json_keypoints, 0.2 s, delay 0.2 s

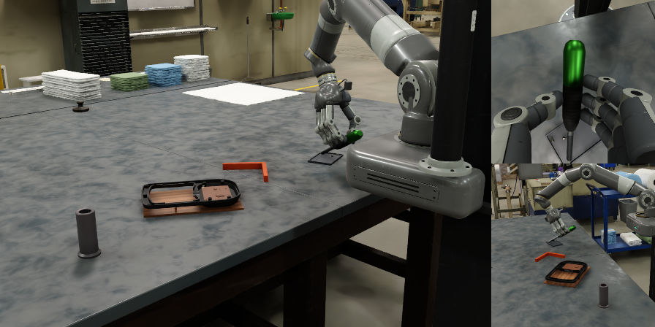R 521 -310 86, -49 15 -86, 29 96 0, 24, tips 0 -26 175, 30 21 178, 0 22 178, -30 22 178. Base. Camera -533 1065 542, 70 -64 -30, -68 -73 -1
{"arm": {"points": [579.7, -327.5, 189.4, 514.4, -330.7, 86.4, 527.4, -288.5, 86.3], "thumb": [0.0, -25.8, 175.4], "index": [30.3, 21.4, 177.9], "middle": [0.0, 21.6, 177.8], "ring": [-30.3, 21.7, 177.7]}, "base": [0.0, 0.0, 0.000]}

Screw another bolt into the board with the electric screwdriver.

{"arm": {"points": [587.6, -315.0, 190.8, 527.8, -295.1, 87.7, 543.4, -270.2, 87.6], "thumb": [0.0, -3.7, 167.2], "index": [30.3, 8.4, 173.0], "middle": [0.0, 9.7, 174.0], "ring": [-30.3, 9.3, 173.7]}}
